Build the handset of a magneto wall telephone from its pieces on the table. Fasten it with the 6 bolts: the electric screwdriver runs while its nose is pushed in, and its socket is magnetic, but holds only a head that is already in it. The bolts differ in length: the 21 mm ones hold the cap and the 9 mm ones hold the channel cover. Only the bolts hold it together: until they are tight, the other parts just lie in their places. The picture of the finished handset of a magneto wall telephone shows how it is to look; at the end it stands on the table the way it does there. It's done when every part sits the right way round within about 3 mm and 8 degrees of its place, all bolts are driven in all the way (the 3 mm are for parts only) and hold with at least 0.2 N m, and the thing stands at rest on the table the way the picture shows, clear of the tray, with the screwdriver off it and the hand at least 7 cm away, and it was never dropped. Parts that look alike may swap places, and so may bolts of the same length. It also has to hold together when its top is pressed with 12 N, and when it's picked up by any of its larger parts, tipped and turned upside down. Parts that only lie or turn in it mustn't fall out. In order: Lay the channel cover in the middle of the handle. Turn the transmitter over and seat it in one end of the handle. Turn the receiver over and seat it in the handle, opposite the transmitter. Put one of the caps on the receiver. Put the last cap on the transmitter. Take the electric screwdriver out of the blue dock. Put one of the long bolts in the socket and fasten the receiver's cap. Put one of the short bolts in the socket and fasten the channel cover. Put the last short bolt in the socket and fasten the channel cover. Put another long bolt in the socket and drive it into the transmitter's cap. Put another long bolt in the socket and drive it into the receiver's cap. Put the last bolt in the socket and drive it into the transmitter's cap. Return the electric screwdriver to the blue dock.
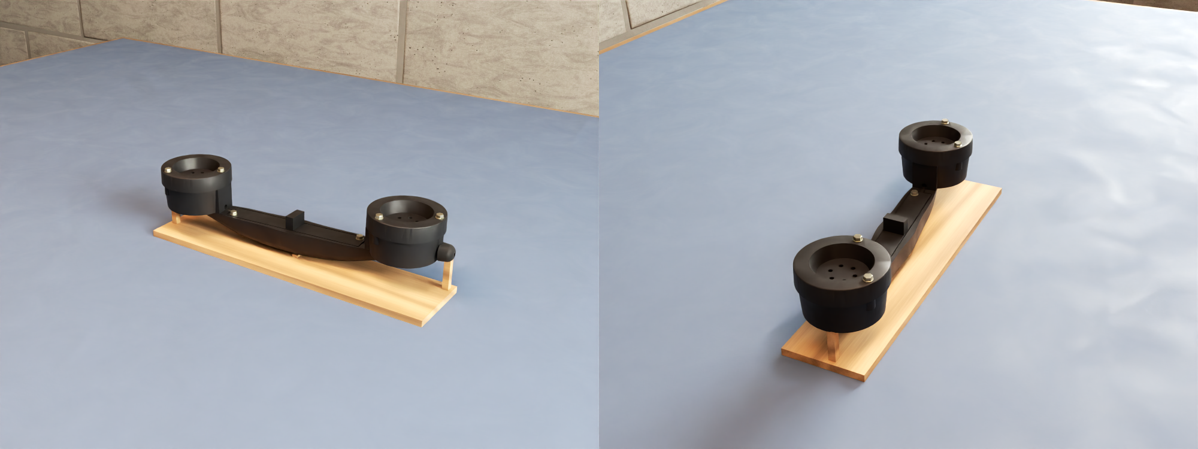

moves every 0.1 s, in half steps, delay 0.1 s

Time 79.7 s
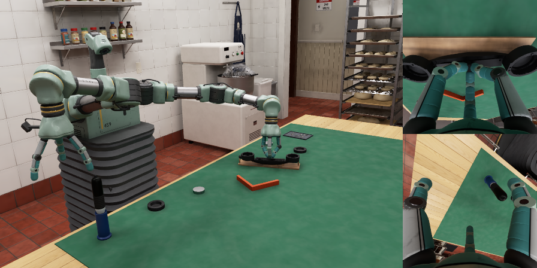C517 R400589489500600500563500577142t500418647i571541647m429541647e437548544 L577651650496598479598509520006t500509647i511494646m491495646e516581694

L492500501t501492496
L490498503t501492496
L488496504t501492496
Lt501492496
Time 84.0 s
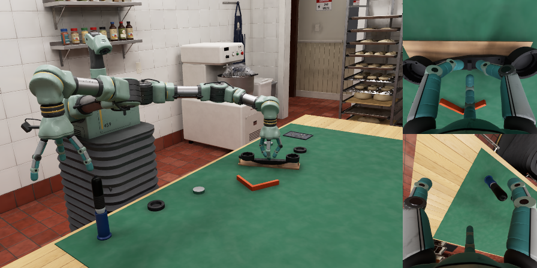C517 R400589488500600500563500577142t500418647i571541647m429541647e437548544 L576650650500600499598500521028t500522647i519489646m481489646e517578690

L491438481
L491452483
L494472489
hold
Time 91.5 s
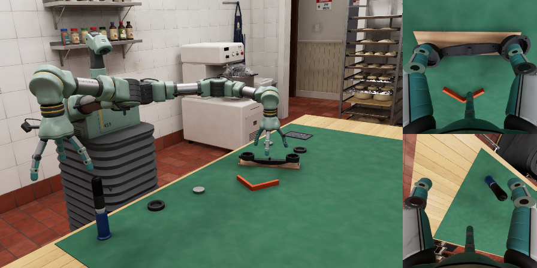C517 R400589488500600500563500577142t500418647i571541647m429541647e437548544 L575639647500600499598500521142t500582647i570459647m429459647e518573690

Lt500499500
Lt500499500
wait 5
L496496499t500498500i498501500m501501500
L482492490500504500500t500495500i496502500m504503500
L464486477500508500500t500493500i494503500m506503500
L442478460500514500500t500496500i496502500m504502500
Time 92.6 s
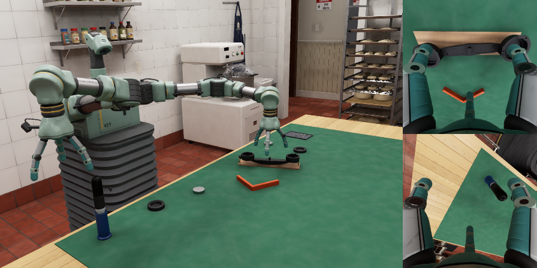C517 R400589488500600500563500577142t500418647i571541647m429541647e437548544 L574639647500600499598500521142t500580647i569460647m431460647e518573690

L422472447500518500500t500495500i495503500m505503500
L408470436500522500500t500491500
L399474432500524500500t500491500i495503500m505503500
L393482429500524500500t500492500i491505500m509505500
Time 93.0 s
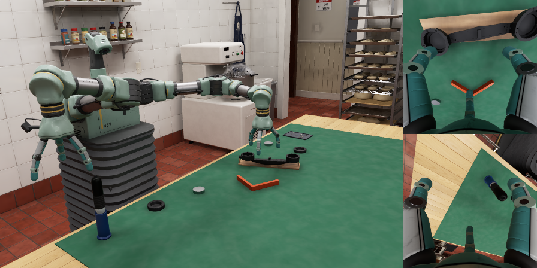C517 R400589488500600500563500577142t500418647i571541647m429541647e437548544 L563635639500600499599500512128t500571647i563464647m438464647e517571693

L387492429500526500500t500497500i498501500m501501500
L384496428500526500500t500501501i496503501m505503501
L384496424500526502500t500498501i493504501m508504501
L386496422500524502500t500496501i490506501m510506501
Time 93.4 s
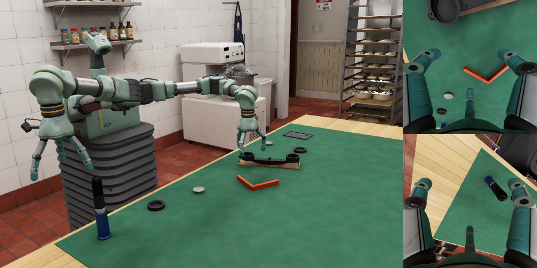C517 R400589488500600500563500577142t500418647i571541647m429541647e437548544 L545633627501600500600499497116t500565647i558467647m442467647e517570693

L388496423500524502500t500494500m508505500
L390496421500526502500t500494500i493504500m507504500
L389494419500526500500t500494499i494503499m506503499
L391500419498526500500t500494499i494504499m506503499
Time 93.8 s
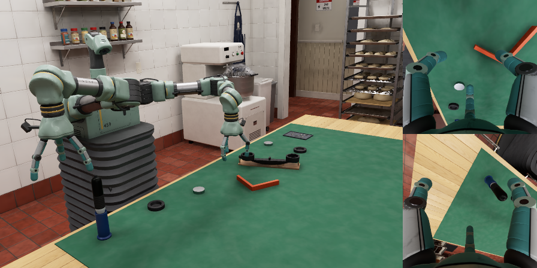C517 R400589488500600500563500577142t500418647i571541647m429541647e437548544 L527633614500600500598500482097t500560648i548472648m453473648e519571684

L392512421498526500500t500493499i493504499m506504499
L395530428498526502500t500492499i492504499m507504499
L400548438500526502500t500492499i493504499m507504499
L407558447500524500500t500490499i492505498m509505498
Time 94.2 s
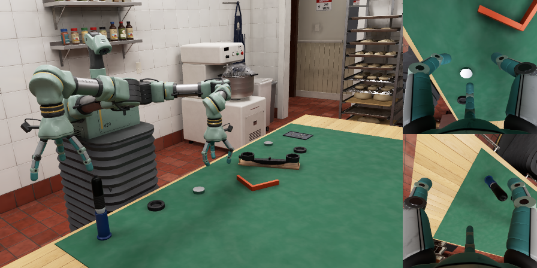C517 R400589488500600500563500577142t500418647i571541647m429541647e437548544 L509635601500600499595499468080t500551647i540477647m460477647e520572671

L418560451500522500500t500491500i492505499m508505499
L431552459498518500500t500491499i492505497m508505497
L445544470500514500500t500493499i493504497m506504497
L465528481
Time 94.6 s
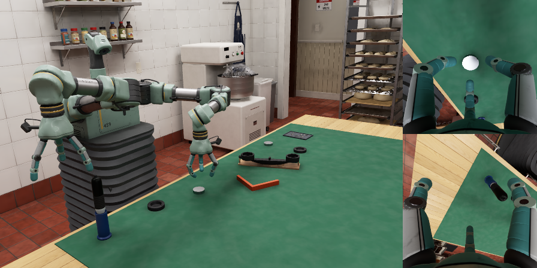C517 R400589488500600500563500577142t500418647i571541647m429541647e437548544 L495645592500600500590500455058t500540646i531482645m469483645e518579658

L480514491500504500500t500497499i498501498m503501498
hold
Lt500499499m501500499
Lt500499499i500500499m501500499
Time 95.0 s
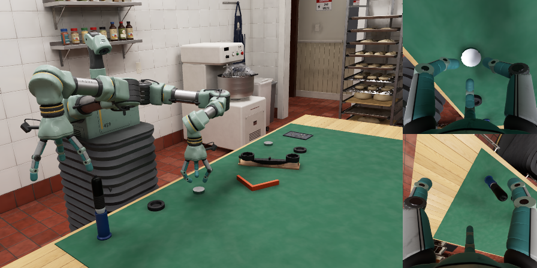C517 R400589488500600500563500577142t500418647i571541647m429541647e437548544 L490649590500600500588500452048t500535644i526485642m474485642e517582654

hold
Li499500499m500500499
Lt500500499
Lm500500499
Li500500499
Lt500499499m500501499
hold
Lt500499499i500500499m500500499
Lt500499498i499501498m501500498
Li499501498
Lt500499498i499501498m501500498
hold
Lt500499498i500500498m500501498
Lt500499498i499500498m501501498
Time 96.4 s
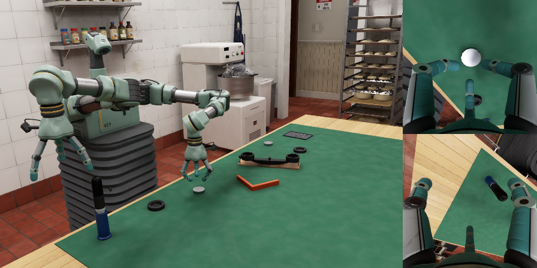C517 R400589488500600500563500577142t500418647i571541647m429541647e437548544 L490649590500600500588500452042t500532640i524486637m476486637e517582654

Lt500498497i498501495m502502495
Lt500503497i506497499m494496499
hold
hold
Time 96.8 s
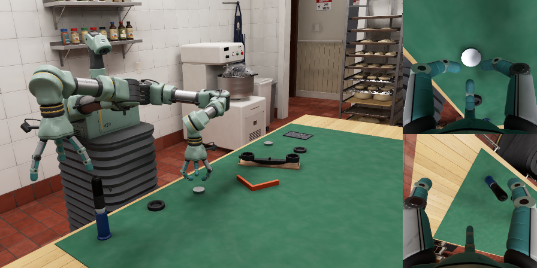C517 R400589488500600500563500577142t500418647i571541647m429541647e437548544 L490649590500600500588500452040t500531636i523487634m477487633e517582654

Lt500501499
Li501499500
Lt500500499
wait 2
Lt500500501
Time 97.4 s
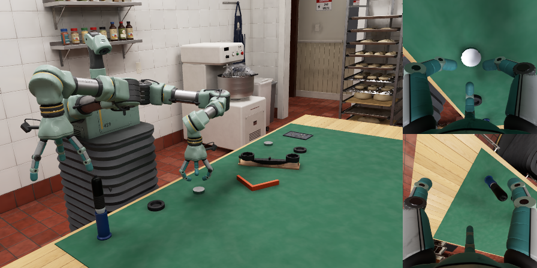C517 R400589488500600500563500577142t500418647i571541647m429541647e437548544 L490649590500600500588500452052t500534635i529483635m471483635e517582654

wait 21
L498500500500508500500
L500502500500534500500
L500506500500562500500
L500506500500582500500
L500508502500588500500
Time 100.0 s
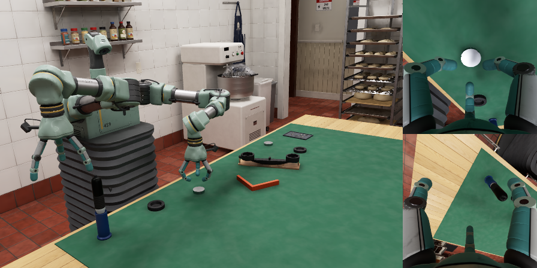C517 R400589488500600500563500577142t500418647i571541647m429541647e437548544 L491650590500600500580500440052t500534635i529483635m471483635e518581654

L500508502500590500500
L500510502500588500500
L500510500500588500500
L500510500500588500500
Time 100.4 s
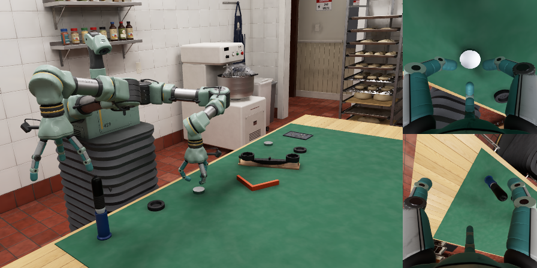C517 R400589488500600500563500577142t500418647i571541647m429541647e437548544 L491651590500600500539500408052t500534635i529483635m471483635e518578653

L500510500500590502500
L502510502500590500500
L501512504500590500500
L500512502498588500500
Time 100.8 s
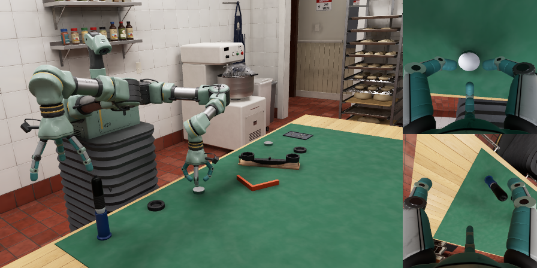C517 R400589488500600500563500577142t500418647i571541647m429541647e437548544 L491654590499600500489500401052t500534635i529483635m471483635e517575652

L500514502498588500500
L500516500500588500500
L500522500500586500500
L498528500500578500500
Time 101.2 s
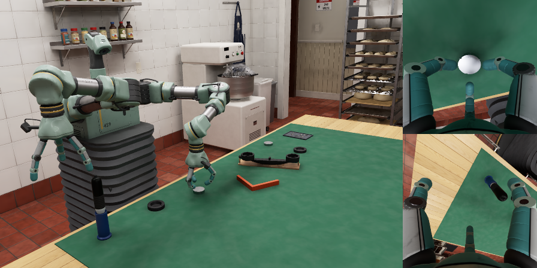C517 R400589488500600500563500577142t500418647i571541647m429541647e437548544 L492656590499600500441500419052t500534635i529483635m471483635e517573651

L498534502500552500500
L499532504
L499522504
hold
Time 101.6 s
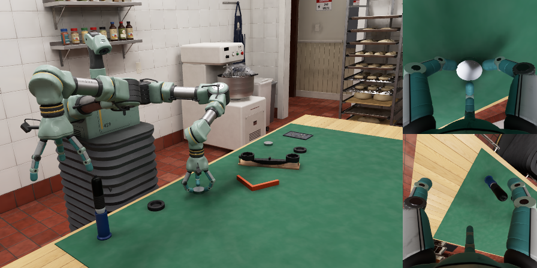C517 R400589488500600500563500577142t500418647i571541647m429541647e437548544 L492662590500600500417500444052t500534635i529483635m471483635e517575649

hold
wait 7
L498500502
hold
hold
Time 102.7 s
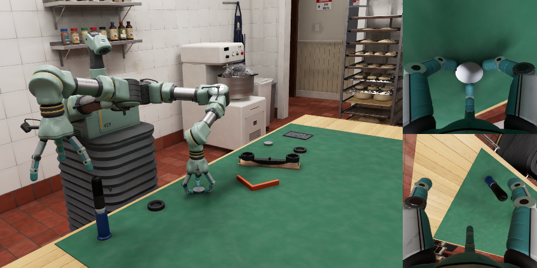C517 R400589488500600500563500577142t500418647i571541647m429541647e437548544 L492663590500600500417500444052t500534635i529483635m471483635e517576649

hold
hold
Lt500501500
hold
hold
hold
hold
hold
hold
hold
Lt500500499
hold
hold
Lt500500501
Lt500500501
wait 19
Lt500500499
hold
hold
Lt500500501
Lt500500501
hold
hold
hold
L502494500
L502490498
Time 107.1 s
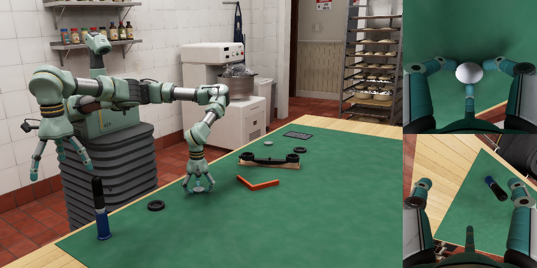C517 R400589488500600500563500577142t500418647i571541647m429541647e437548544 L492664590500600500417500444052t500534635i529483635m471483635e517576649

hold
hold
hold
Lt500495498i496502498m504502498
Lm504503498
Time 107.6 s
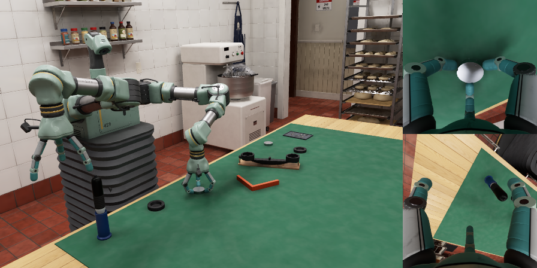C517 R400589488500600500563500577142t500418647i571541647m429541647e437548544 L492663590500600500417500444052t500534635i529483635m471483635e517575649

Li496502498
Lt500502501i501500500m499500500
Lt500499500i497502499m503502499
Lt500495498i493504497m508505496
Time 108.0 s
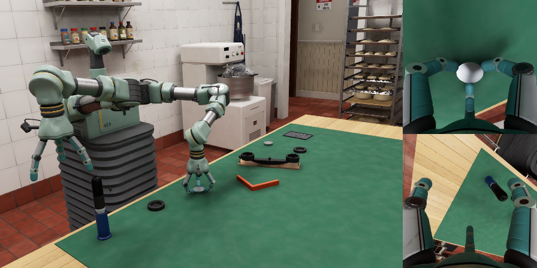C517 R400589488500600500563500577142t500418647i571541647m429541647e437548544 L492663590500600500417500444047t500531634i527484633m473484634e517575649

Lt500492496i489506494m512507494
Li490506495m510506495
Lt500491495i489506494m511506494
Lt500492495
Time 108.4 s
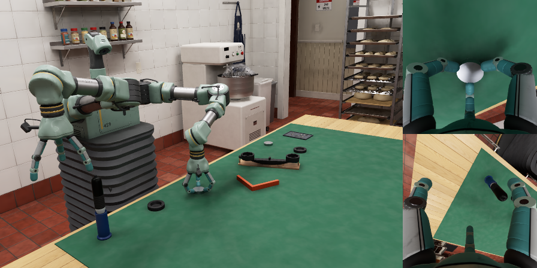C517 R400589488500600500563500577142t500418647i571541647m429541647e437548544 L492663590500600500417500444044t500530633i525486632m474485633e517575649

Lt500492496
Lm511507494
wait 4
Lt500495498i494504497m507504497
Lt500499500i499501500m501501500
Lt500501500i501499500m499499500
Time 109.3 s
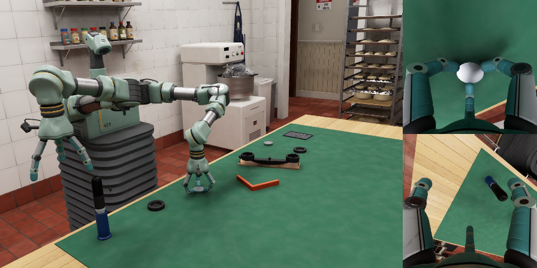C517 R400589488500600500563500577142t500418647i571541647m429541647e437548544 L492663590500600500417500444044t500530633i525485632m474485633e517575649

Lt500503499i502499500m498499500
Lt500503500i503498502m497498502
Lt500503502
Lt500502502
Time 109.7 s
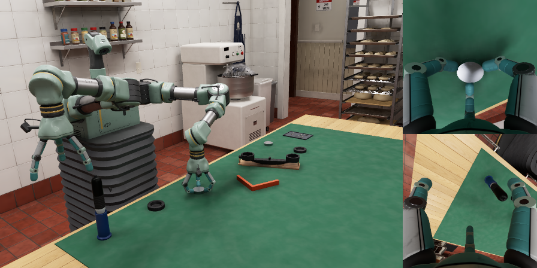C517 R400589488500600500563500577142t500418647i571541647m429541647e437548544 L492663590500600500417500444050t500533633i528484634m472483634e517575649

hold
Lt500499500
Lt500499500
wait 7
L500500500
L500502500
hold
L498500500
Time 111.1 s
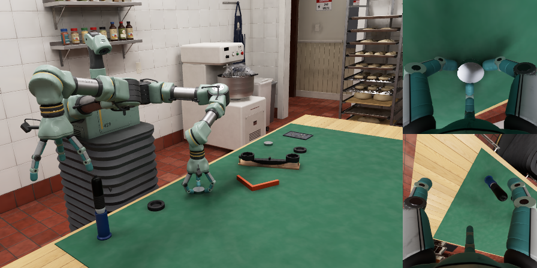C517 R400589488500600500563500577142t500418647i571541647m429541647e437548544 L492663589500600500417500444052t500534634i529483635m471483635e517575649

hold
Lt500495498i496502498m504503498
hold
Li496502498
Lt500502501i499501499m499500500
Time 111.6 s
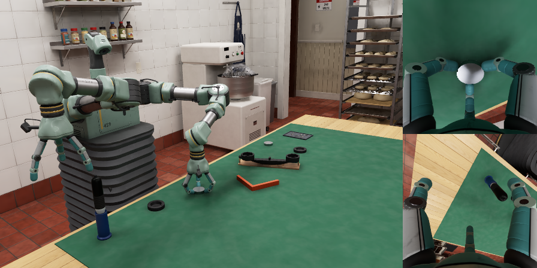C517 R400589488500600500563500577142t500418647i571541647m429541647e437548544 L492663589500600500417500444047t500531633i527484633m472484634e517576649

Lt500500501i496503498m503502499
Lt500495499i492505496m508505497
Lt500491496i488507493m512507494
Li489506494
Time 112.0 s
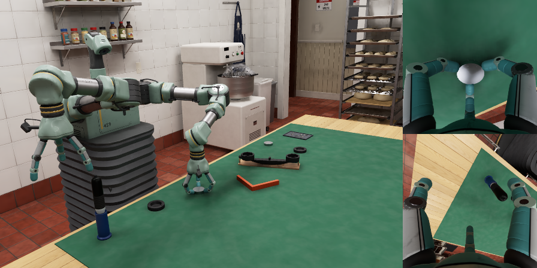C517 R400589488500600500563500577142t500418647i571541647m429541647e437548544 L492663589500600500417500444045t500532634i525486632m473484634e517576649

Lt500493497
Li490505496m510506495
hold
hold
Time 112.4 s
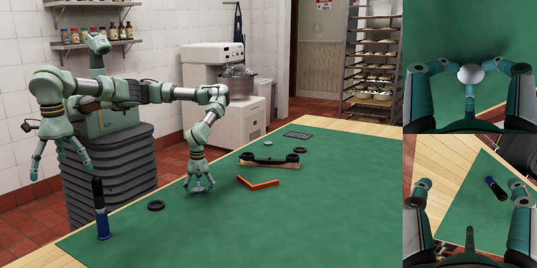C517 R400589488500600500563500577142t500418647i571541647m429541647e437548544 L492663589500600500417500444044t500531634i524486631m473485633e517576649

hold
hold
hold
hold
hold
hold
hold
hold
Li491505496
Lt500492497
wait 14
Lm510505495
hold
hold
hold
hold
hold
hold
hold
hold
hold
Lt500492496
hold
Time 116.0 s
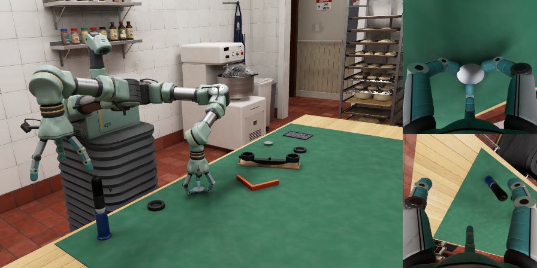C517 R400589488500600500563500577142t500418647i571541647m429541647e437548544 L492663589500600500417500444044t500531634i524486632m474485633e517576649

hold
hold
R496496501500504500500 Lt500493497
R494494499498506502500
R490492497499512504500
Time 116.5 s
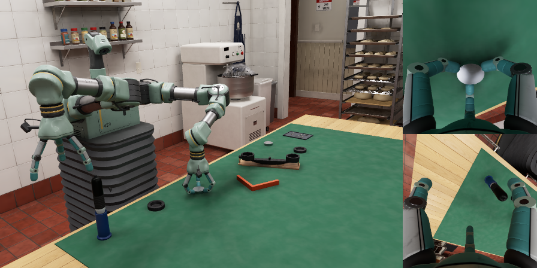C517 R400589488500600500563500577142t500418647i571541647m429541647e437548544 L492663589500600500417500444044t500531633i524486632m474485633e517576649

R485490496497514505500
R481488497497520505500
R479486495495524507500
R477484493495528509500
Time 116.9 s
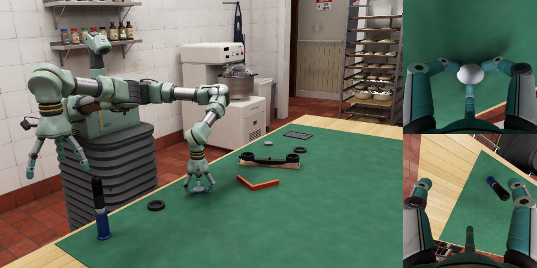C517 R398588487498600499569502572142t500418647i571541647m429541647e437549543 L492663589500600500417500444044t500531633i524486632m474485633e517576649

R475482492493532509500
R472478490491536509500e496514486
R468476490490540512500
R466472491488544514500
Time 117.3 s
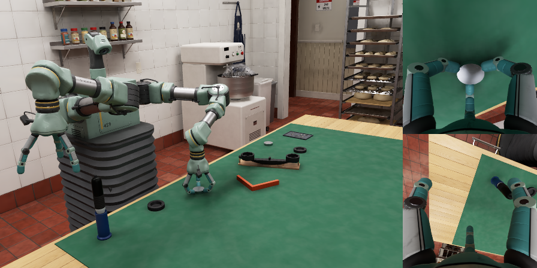C517 R394585486493600496581508558142t500418647i571541647m429541647e436552541 L492663589500600500417500444044t500531633i524486632m474485633e517576649

R465472493486548514500
R464468491484552514500e493522483
R462466491482556515500
R463462493480558515500
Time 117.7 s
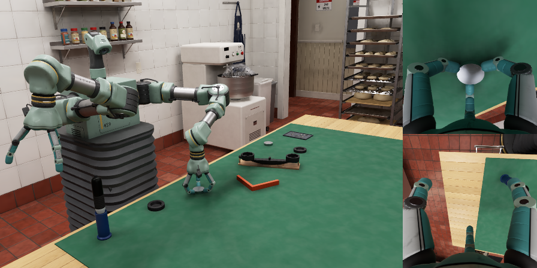C517 R388581484483598492592519534142t500418647i571541647m429541647e435555539 L492663589500600500417500444044t500531633i524486632m474485633e517576649

R461460496476562516500
R463456495474564516500e491528479
R463454497470566518500 Lm510506495
R465450499466568519500e491528479
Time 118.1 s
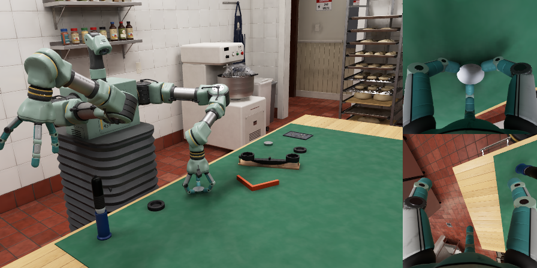C517 R382574483470595488596529497142t500418647i571541647m429541647e434559535 L492663589500600500417500444044t500531633i524486632m474485633e517576649

R468450501462570520500
R470446502458572518500
R472446504452574519500e484538476
R477444507448572520500
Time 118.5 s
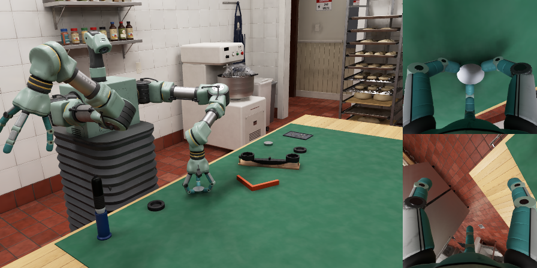C517 R376566482454588484582534454142t500418647i571541647m429541647e432563531 L492663589500600500417500444044t500531633i524486632m474485633e517575649

R483442509445572522500e485540480
R490442512439572523500
R494442515433570524500e483542480
R500444516428568522500
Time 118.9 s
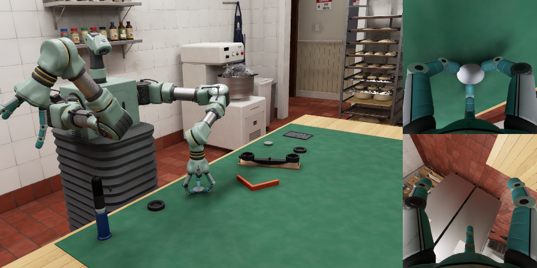C517 R373556483437575482550521416142t500418647i571541647m429541647e429570527 L492663589500600500417500444044t500531633i524486632m474485633e517576649

R507442519423566523500e481542482
R515448520419562524500
R523450521413558527500e479548481
R529450522409554527500
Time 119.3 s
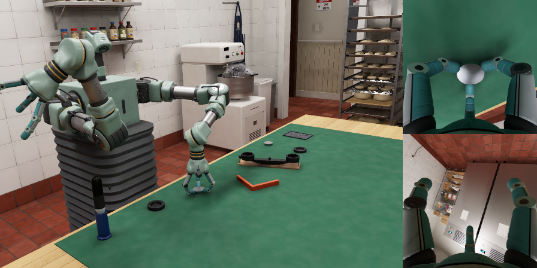C517 R373547485420557481513485402142t500418647i571541647m429541647e425577524 L492663589500600500417500444044t500531633i524486632m474485633e517575648

R538454527403550530500e475548483
R545454532398544533500
R554456541393540542500e465552481
R560456554398534549500
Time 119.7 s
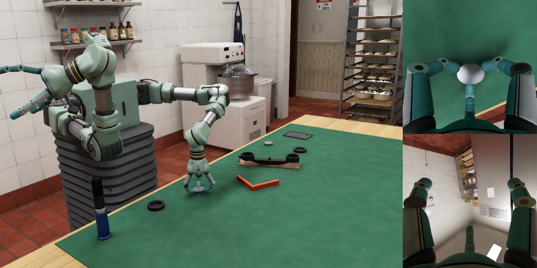C517 R379538489407531483493436424142t500418647i571541647m429541647e421585520 L492663589500600500417500444044t500531633i524486632m474485633e517575649

R565454569416532559500
R563452588446534562500e446526465
R558454605480544559500e439510458
R550462610511554547500e439496456
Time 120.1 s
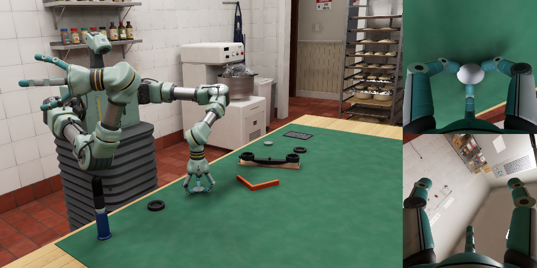C517 R390530500400493495508406466142t500418647i571541647m429541647e413592516 L492663589500600500417500444044t500531633i524486632m474485633e517575649

R542472607529562532500e446486461
R536484596537566517500e451482467
R530494585539566504500e456478472
R528504579538566495500e458478474
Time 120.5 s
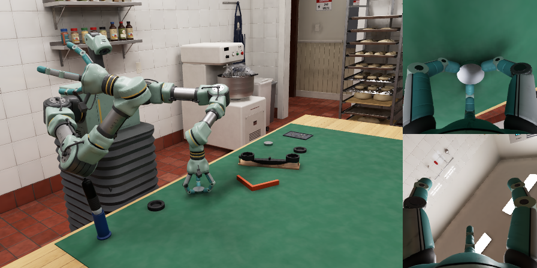C517 R399524518408469523517413453142t500418647i571541647m429541647e403591509 L492663590500600500417500444044t500531633i524486632m474485633e517576649

R529514573536564487500e460480477
R532522568532564481500e460480477
R533530562529562476500e461480479
R532538556524560470500e459480480
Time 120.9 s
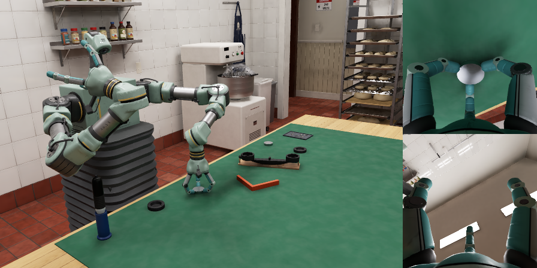C517 R404526531420465548492426434142t500418647i571541647m429541647e395587504 L492663589500600500417500444044t500531633i524486632m474485633e517575649

R531544550519558467500e459480482
R529552544515556463500e459480484
R528556540508552460500e460478486
R527564536502550455500e460474486
